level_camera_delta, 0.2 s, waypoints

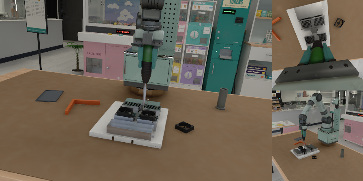R 51 172 785, 0 100 0, 98 0 -21, 37. Camera 428, 2 33 94, 100 -7 0

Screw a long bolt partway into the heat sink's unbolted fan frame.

R501500500500500500463
